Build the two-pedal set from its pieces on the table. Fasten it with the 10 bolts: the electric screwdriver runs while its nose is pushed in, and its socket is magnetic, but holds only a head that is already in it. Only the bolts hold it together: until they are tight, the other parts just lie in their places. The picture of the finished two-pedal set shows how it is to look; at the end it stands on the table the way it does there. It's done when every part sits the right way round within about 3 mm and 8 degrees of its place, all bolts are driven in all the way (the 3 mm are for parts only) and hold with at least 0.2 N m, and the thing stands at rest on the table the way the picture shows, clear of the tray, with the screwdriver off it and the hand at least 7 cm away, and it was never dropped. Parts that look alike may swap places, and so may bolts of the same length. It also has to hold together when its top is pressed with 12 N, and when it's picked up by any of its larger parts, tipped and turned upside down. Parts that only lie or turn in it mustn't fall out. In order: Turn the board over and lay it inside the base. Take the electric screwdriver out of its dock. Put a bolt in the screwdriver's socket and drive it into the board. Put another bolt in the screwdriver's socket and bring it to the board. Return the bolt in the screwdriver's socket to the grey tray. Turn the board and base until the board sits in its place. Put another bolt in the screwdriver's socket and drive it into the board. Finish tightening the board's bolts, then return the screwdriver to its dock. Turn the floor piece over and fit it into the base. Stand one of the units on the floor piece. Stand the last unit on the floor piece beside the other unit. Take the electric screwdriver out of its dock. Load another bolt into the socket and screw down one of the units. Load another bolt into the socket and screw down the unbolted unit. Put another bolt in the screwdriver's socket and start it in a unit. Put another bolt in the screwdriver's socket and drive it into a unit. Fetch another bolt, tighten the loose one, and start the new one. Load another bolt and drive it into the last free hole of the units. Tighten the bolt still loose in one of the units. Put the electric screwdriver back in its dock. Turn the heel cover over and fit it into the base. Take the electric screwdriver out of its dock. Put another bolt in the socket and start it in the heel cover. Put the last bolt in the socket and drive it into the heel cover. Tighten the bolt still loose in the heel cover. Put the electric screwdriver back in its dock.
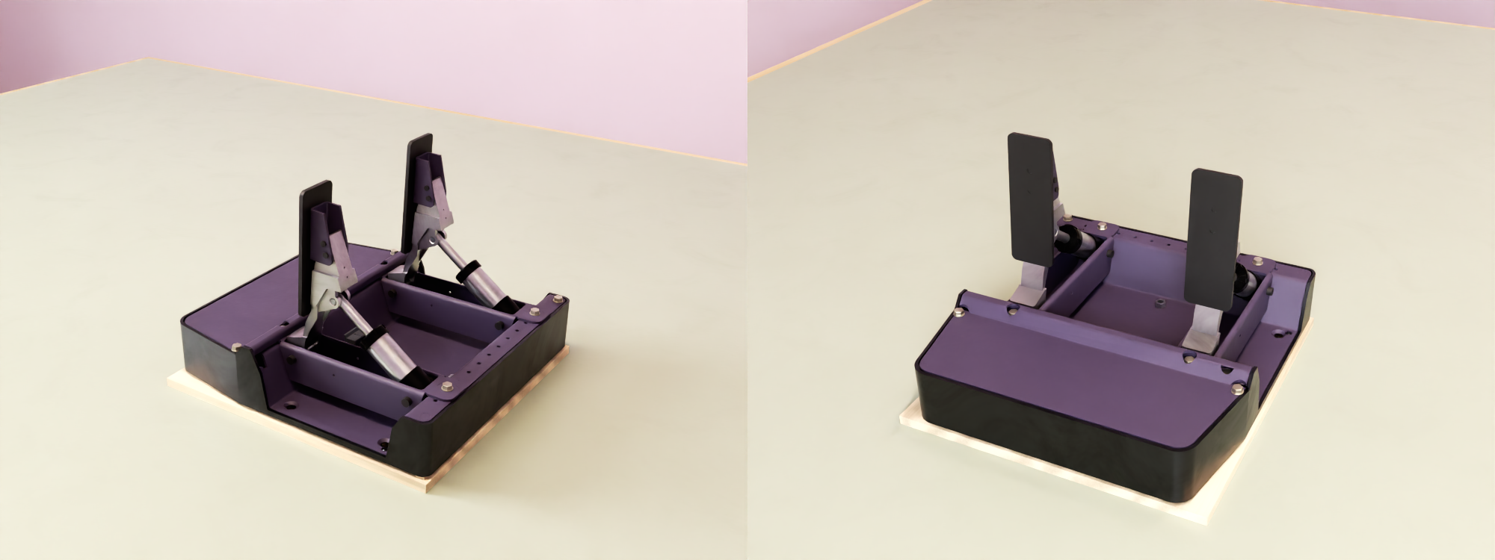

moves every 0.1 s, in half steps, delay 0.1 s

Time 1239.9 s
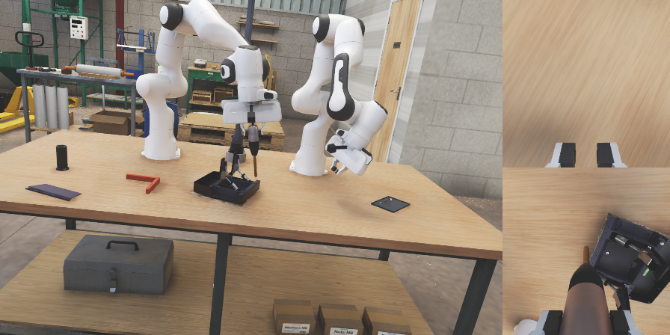C517 R505571569516599499401516502037e427479654 L587604591458591501453478585017e583470665

R494522489498498513500 L598532515514462478500
R499508496 L596532513512460479500
R500502500501500502500 L595532511509460478500
L594534514507460478500
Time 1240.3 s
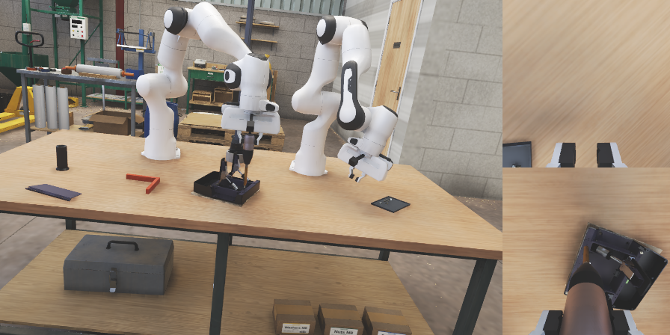C517 R502578564500600498400500501037e432482651 L610611595473596500425479562017e587472659

L594536514507460478500
L592538515505460479500e509526442
L590540515504462480500
L581538514502466480500
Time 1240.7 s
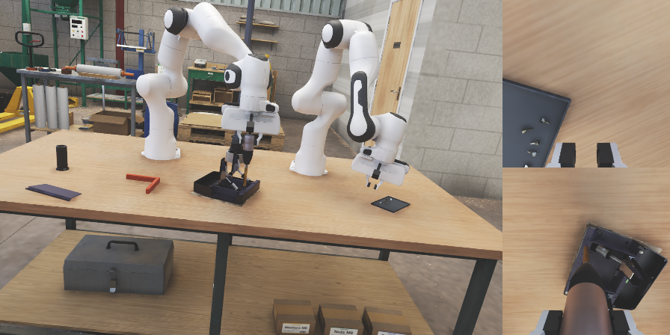C517 R502579564500600499400500502037e432483651 L630619598488599500407488536017e590477649

L568536508500472483500
L546528505500482489500
L527518503502488493500
L513508500
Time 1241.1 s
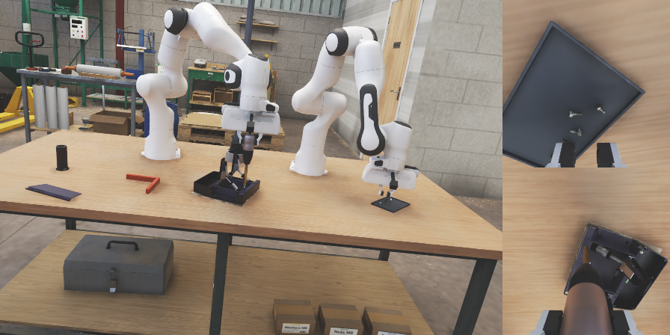C517 R502579564500600499400500502037e432483651 L644626600498600500401498516017e593483638

hold
hold
hold
hold
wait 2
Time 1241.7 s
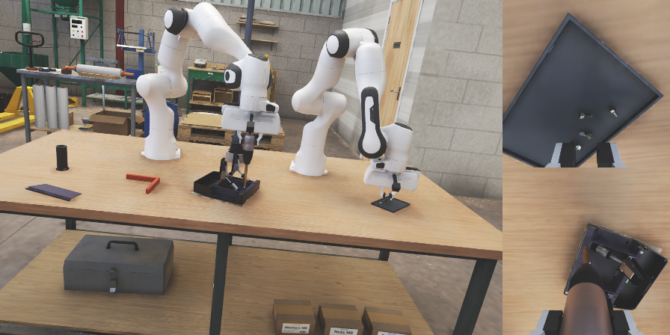C517 R502579564500600499400500502037e432483651 L646627600500600500401500513017e593484637

hold
hold
hold
hold
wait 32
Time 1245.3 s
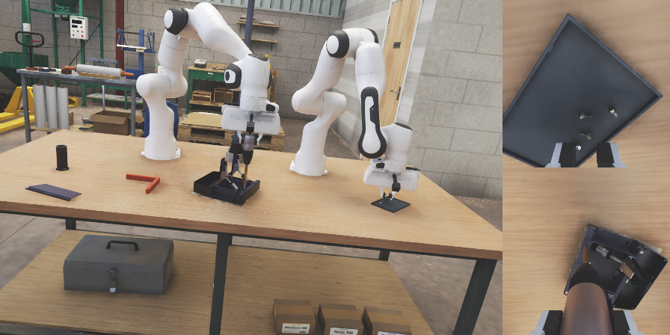C517 R502579564500600499400500502037e432483651 L646627600500600500401500513017e593484637

hold
hold
hold
hold
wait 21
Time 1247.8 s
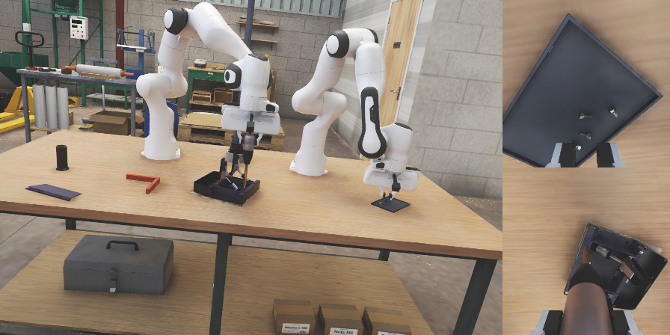C517 R502579564500600499400500502037e432483651 L646627600500600500401500513017e593484637

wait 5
R502500499
R502504499
R501508502
R499510503
R499510503
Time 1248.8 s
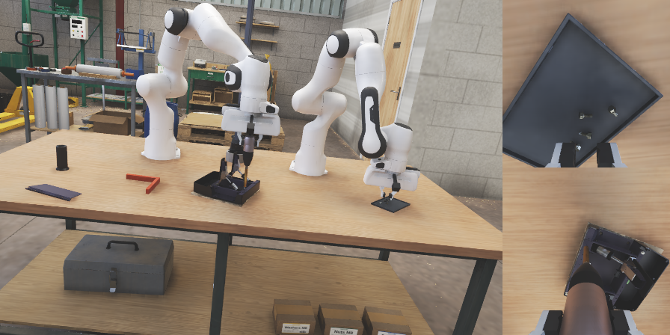C517 R502580564500600499400500502037e432483651 L646627600500600500401500513017e593484637

R500508500
R499504498
R499502498
R500502500
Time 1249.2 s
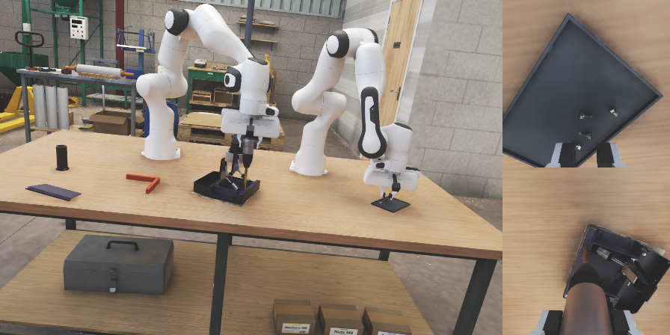C517 R502582564500600499400500502037e433483650 L646627600500600500401500513017e593484637

R500502500
R498502501
hold
hold
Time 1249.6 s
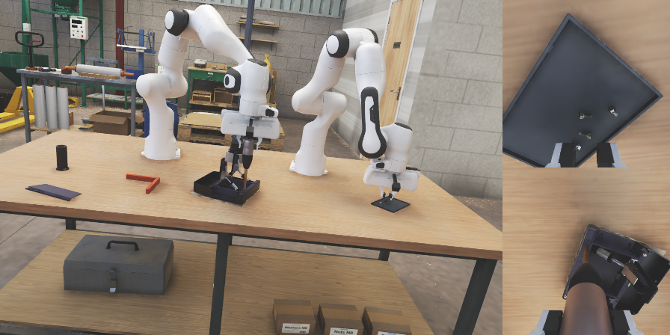C517 R502583564500600499400500502037e433483650 L646627600500600500401500513017e593484637

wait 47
R500500500
hold
R500502500
hold
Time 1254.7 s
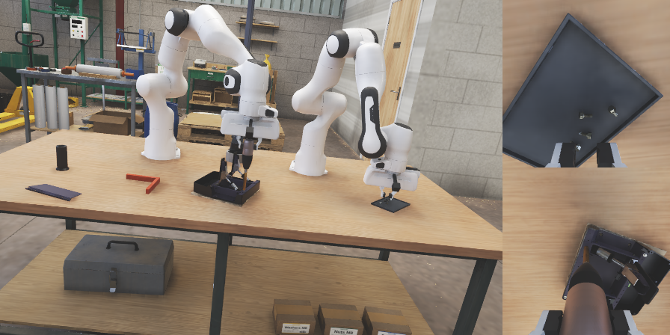C517 R502583564500600499400500502037e433484650 L646627600500600500401500513017e593484637

R502500499
R502500499
R500500500
hold
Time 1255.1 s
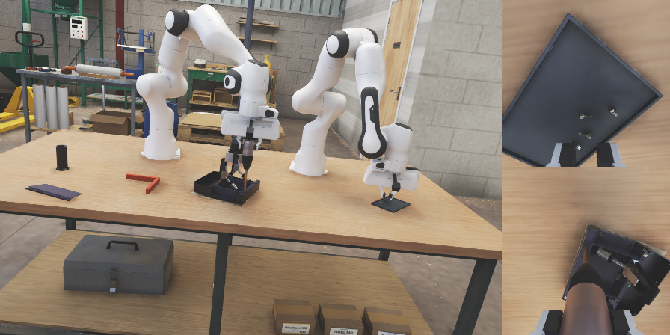C517 R502583564500600499400500502037e433484650 L646627600500600500401500513017e593484637

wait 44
R497500499
hold
R499500498
R499500498
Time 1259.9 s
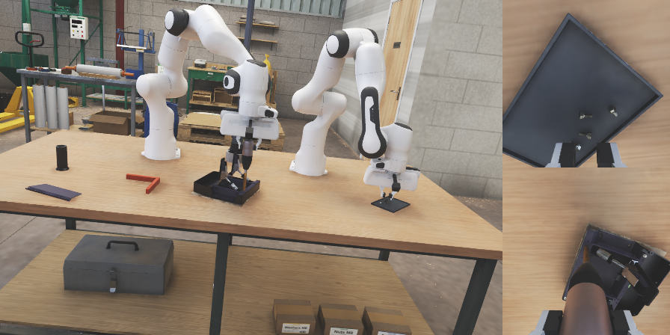C517 R502583564500600499400501502037e433484650 L646627600500600500401500513017e593484637

hold
hold
hold
hold
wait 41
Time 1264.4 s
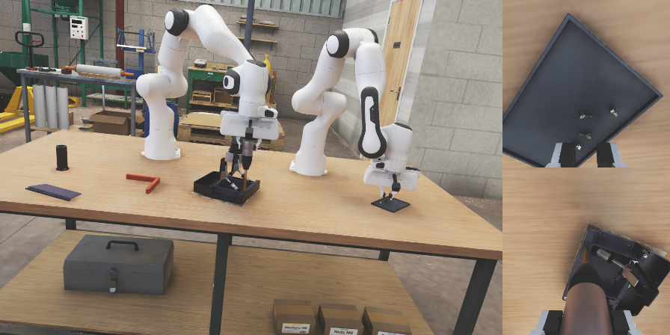C517 R501583564501600499400501502037e433484650 L646627600500600500401500513017e593484637

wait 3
R500500500
R500502500
R501504502
R501506502
hold
R500508500
R498508501
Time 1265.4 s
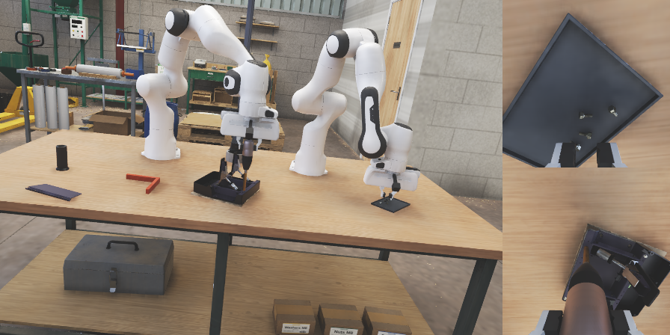C517 R502584564500600499400500502037e433484650 L646627600500600500401500513017e593484637

R499510503
hold
R500508500
R500506500
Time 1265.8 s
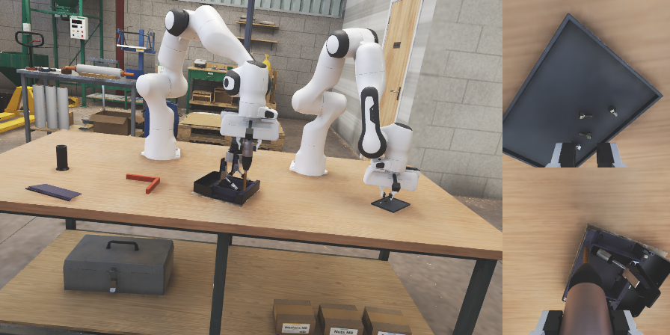C517 R502584564500600499400500502037e433484650 L646627600500600500401500513017e593484637

hold
hold
hold
hold
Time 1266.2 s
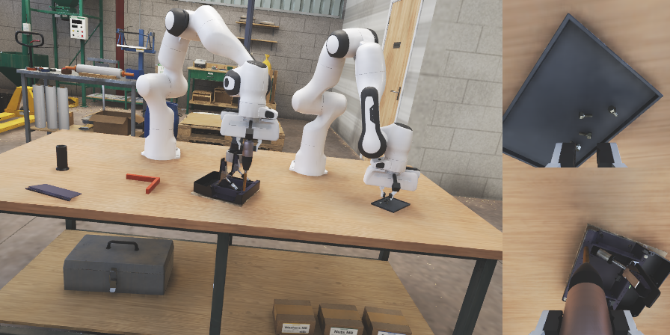C517 R502584564500600499400500502037e433484650 L646627600500600500401500513017e593484637

hold
hold
R501504502
R501502502
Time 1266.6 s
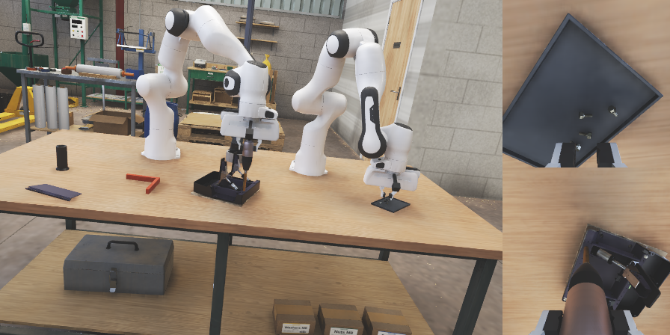C517 R502584564500600499400500502037e433484650 L646627600500600500401500513017e593484637

R498500501
R498500501
hold
R503500501
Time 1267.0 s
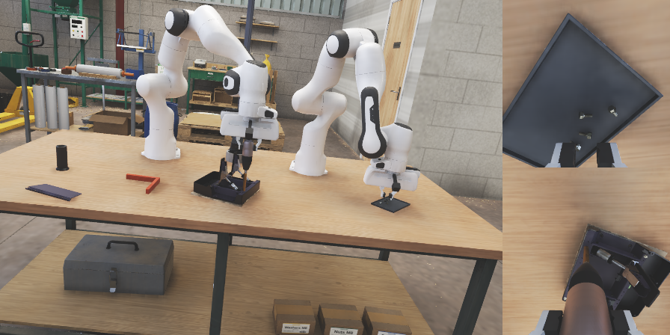C517 R501584564501600499400501502037e433484650 L646627600500600500401500513017e593484637

hold
R500500500
hold
hold
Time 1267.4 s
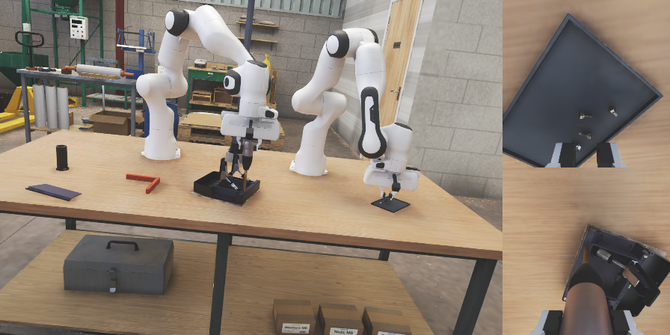C517 R502584564500600499400500502037e433484650 L646627600500600500401500513017e593484637

hold
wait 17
L500500500500502500500
L500500500500508500500
L500500500500518500500
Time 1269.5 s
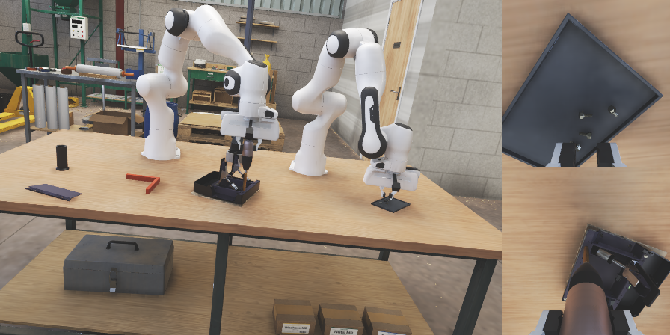C517 R502584564500600499400500502037e433484650 L646627600500600500401500514017e593484637

L500500500500532500500
L500502500500546500500
L500502500500556500500
L500502500498562501500
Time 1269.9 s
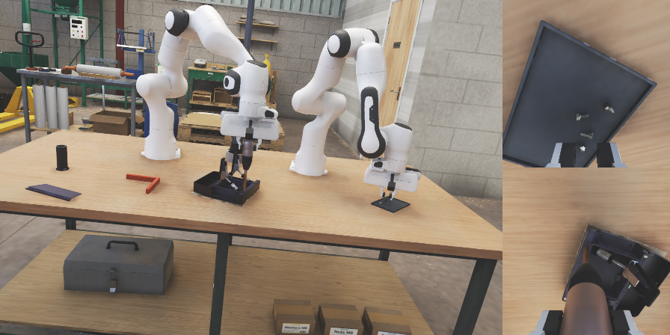C517 R502584564500600499400500502037e433484650 L646627600500600500405500531017e594484637

L500502500498564501500
L500502500500564500500
L500500500500564500500
L500500500500564500500
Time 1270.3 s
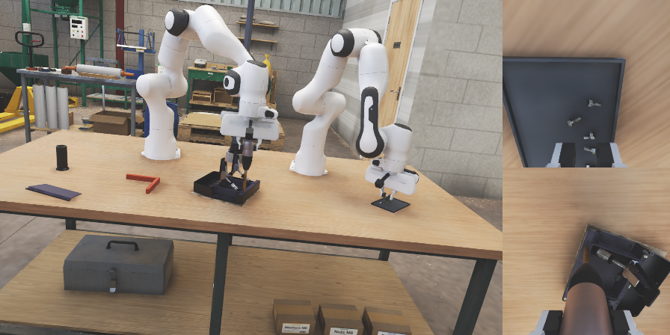C517 R502584564500600499400500502037e433484650 L645628600500600500434500575017e598483639

L500502500500564500500
L500502500500564500500
L500502500500564500500
L500502500500564500500
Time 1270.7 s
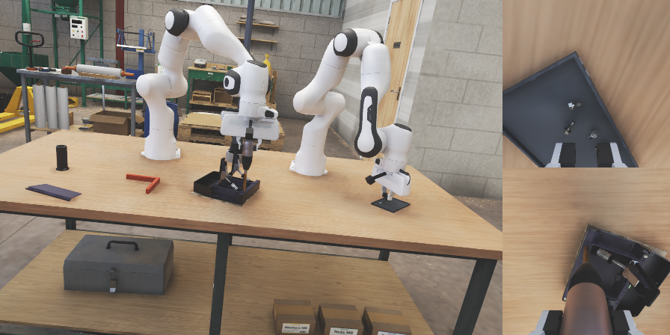C517 R502584564500600499400500502037e433484650 L645628600500600500478500597017e601483641

L500502500500564500500
L500502500500562500500
L500502500500562500500
L500502500500564500500
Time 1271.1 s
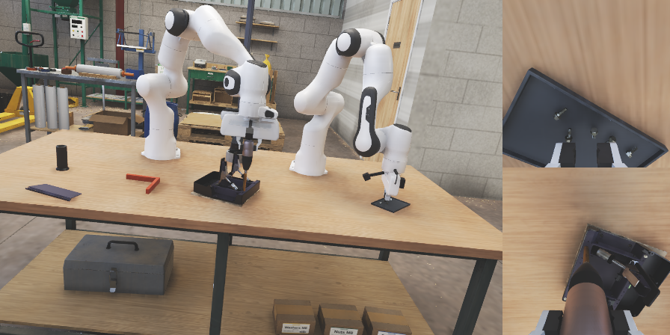C517 R502584564500600499400500502037e433484650 L645629600500600500526500597017e603483643

L501502502501564502500
L500502500501564502500
L500502500498564501500
L500502500498564501500
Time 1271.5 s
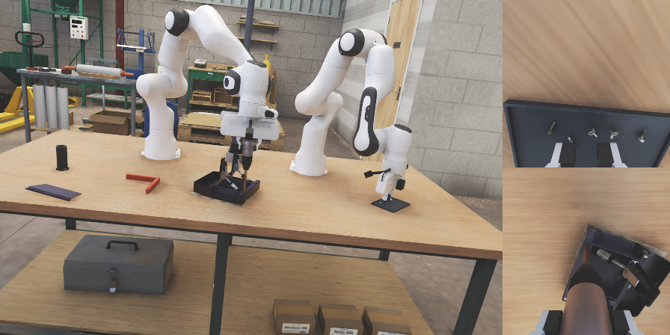C517 R502584564500600499400500502037e433484650 L646629600500600500564500577017e606483645

L501502502500562500500
L500500500500564500500
L500502500500564500500
L500502500498562501500
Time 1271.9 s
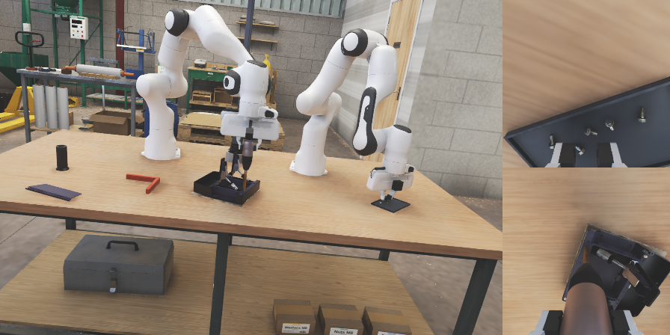C517 R502584564500600499400500502037e433484650 L645629600500600500595500532017e609483647

L500504500498554501500
L500506500500546500500
L500510500500532500500
L500510500500518500500
